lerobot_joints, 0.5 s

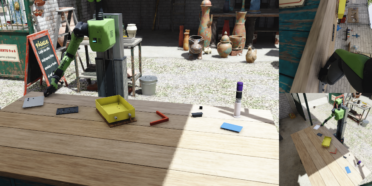R joints -30 36 112 -17 -33, 416 -337 779, 66 -51 -55, 63 78 2, 13, tips 15 26 125, 15 64 126, 6 45 63, -10 43 55. Torso joints 687. Base. Camera 2185 1025 1590, -88 -29 -37, -30 95 -3
{"j1.pos": -29.8, "j2.pos": 36.0, "j3.pos": 112.1, "j4.pos": -16.6, "j5.pos": -33.2, "grip.pos": 14, "thumb_x.pos": 15.0, "thumb_y.pos": 26.1, "thumb_z.pos": 124.6, "index_x.pos": 15.4, "index_y.pos": 64.4, "index_z.pos": 125.9, "middle_x.pos": 6.4, "middle_y.pos": 44.7, "middle_z.pos": 62.7, "ring_x.pos": -9.9, "ring_y.pos": 42.8, "ring_z.pos": 55.5, "t1.pos": 687.3, "forward.pos": 0.0, "left.pos": 0.0, "turn_left.pos": 0.0}

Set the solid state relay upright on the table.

{"j1.pos": -30.4, "j2.pos": 38.2, "j3.pos": 114.7, "j4.pos": -19.2, "j5.pos": -30.9, "grip.pos": 0, "thumb_x.pos": 16.9, "thumb_y.pos": 44.0, "thumb_z.pos": 119.7, "index_x.pos": 18.0, "index_y.pos": 46.6, "index_z.pos": 119.9, "middle_x.pos": 6.3, "middle_y.pos": 44.8, "middle_z.pos": 62.6, "ring_x.pos": -9.9, "ring_y.pos": 42.8, "ring_z.pos": 55.4, "t1.pos": 687.3, "forward.pos": 0.0, "left.pos": 0.0, "turn_left.pos": 0.0}
